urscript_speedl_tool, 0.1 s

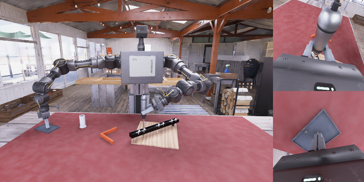R -645 506 992, 5 100 -1, 61 -5 -79, 2. L 42 338 855, -88 48 -2, -2 0 100, 35. Base. Camera 527, 0 24 97, 100 0 0

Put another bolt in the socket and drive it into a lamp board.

speedl(in_tool([0.116, 0.016, -0.025, -0.25, 0.12, -1.19]), a=5) # right
rq_move(255) # right
speedl(in_tool([0.025, 0.004, -0.012, 0.00, 0.00, 0.00]), a=5) # left
rq_move(254) # left
set_base([0.000, 0.000, 0.00])
